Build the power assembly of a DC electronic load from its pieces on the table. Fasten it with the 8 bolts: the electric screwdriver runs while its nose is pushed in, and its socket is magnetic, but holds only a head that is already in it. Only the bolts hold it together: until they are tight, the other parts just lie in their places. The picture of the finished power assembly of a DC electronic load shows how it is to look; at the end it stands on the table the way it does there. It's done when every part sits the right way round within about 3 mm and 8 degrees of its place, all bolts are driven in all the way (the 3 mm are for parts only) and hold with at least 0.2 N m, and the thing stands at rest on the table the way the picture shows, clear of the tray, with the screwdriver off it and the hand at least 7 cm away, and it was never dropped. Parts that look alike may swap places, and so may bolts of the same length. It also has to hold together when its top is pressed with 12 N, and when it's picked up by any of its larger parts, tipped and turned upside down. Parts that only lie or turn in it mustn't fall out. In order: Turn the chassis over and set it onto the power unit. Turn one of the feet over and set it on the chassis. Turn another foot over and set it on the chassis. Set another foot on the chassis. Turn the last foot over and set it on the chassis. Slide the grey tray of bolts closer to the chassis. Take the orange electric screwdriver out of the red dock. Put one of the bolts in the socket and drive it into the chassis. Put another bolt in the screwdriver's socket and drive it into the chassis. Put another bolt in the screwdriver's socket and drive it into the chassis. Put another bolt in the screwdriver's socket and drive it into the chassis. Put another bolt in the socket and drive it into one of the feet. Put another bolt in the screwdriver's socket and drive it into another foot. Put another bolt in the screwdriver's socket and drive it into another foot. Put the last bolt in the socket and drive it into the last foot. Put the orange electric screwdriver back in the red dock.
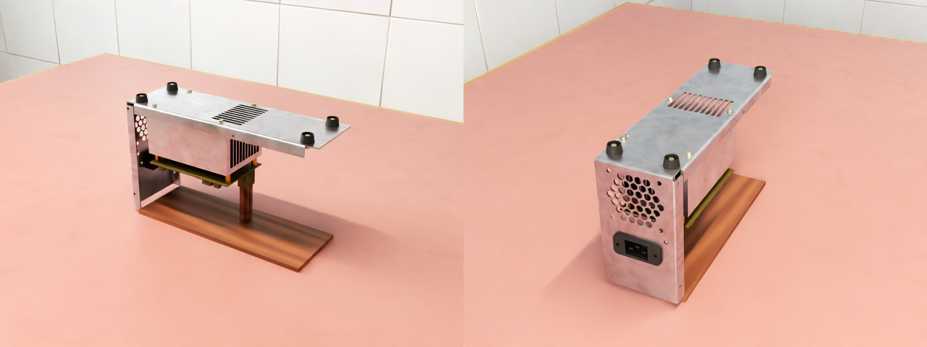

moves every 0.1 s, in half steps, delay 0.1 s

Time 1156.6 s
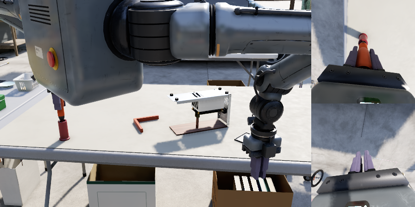C520 R571633445500600500597500524012e584521386 L392623566501600500514500599035e349506527

L501512502
L500508500
L500504500
hold
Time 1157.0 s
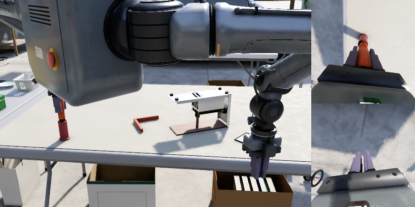C520 R571633445500600500597500524012e584521387 L392626566501600500514500599035e350508529

hold
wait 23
L501500502500500500525
hold
hold
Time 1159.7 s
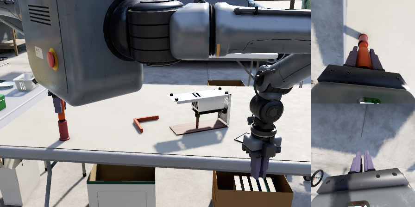C520 R571633445500600500597500524012e584521387 L392626566501600500514500599035e350508530

hold
hold
hold
L499500498
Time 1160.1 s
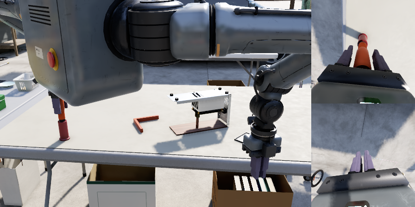C520 R571633446500600500597500524012e584521387 L392626567501600500514500599060e350508530

hold
L500496500
L500490500
L501480498
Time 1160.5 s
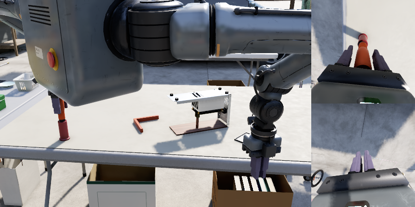C520 R571633445500600500597500524012e584521387 L392625566501600500514500599060e350508529

L499468498
L498456499
L500448500
L502444499
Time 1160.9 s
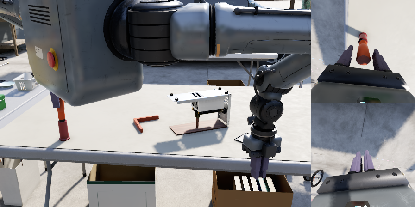C520 R571633445500600500597500524012e584521387 L392617566501600500514500599060e349505526

L503442497e491486471
L502444499
L500448500
L500458500
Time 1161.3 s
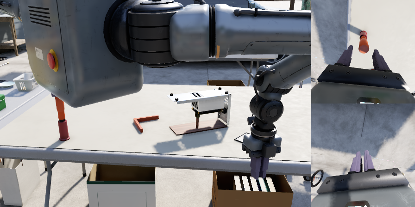C520 R571633445500600500597500524012e584521386 L392605566501600500514500599060e347501520

L500472500500500500500
L498482501
hold
L500498500
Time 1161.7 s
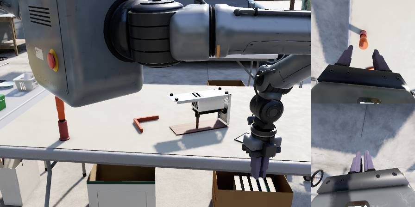C520 R571633445500600500597500524012e584521386 L392599566501600500514499599060e347498517

hold
hold
hold
hold
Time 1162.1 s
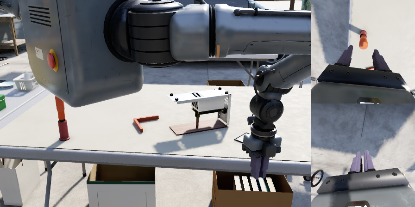C520 R571633445500600500597500524012e584521386 L392599566501600500514500599060e347498517

hold
hold
hold
hold
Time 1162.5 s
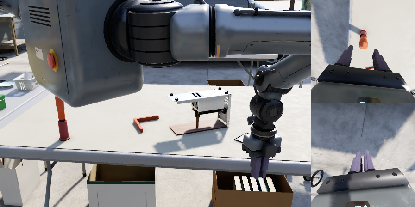C520 R571633445500600500597500524012e584521386 L392599566501600500514500599060e347498517

done
